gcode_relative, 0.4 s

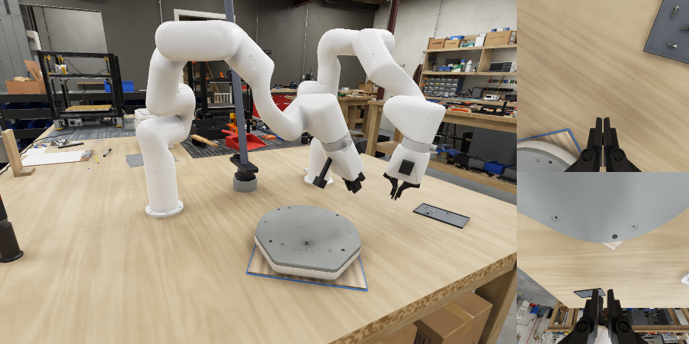R 427 158 155, 0 52 -85, -100 0 0, 11. L 443 335 103, -14 -7 -99, 84 52 -16, 2. Camera 979 -419 456, -84 41 -34, 43 90 2

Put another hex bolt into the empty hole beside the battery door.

T1 G91 G1 X6.0 Y12.6 Z-2.4 A1.3 B0.3 C0.3 S11.2
T2 G91 G1 X-1.5 Y-43.7 Z10.3 A-4.1 B-6.3 C-13.9 S0.0
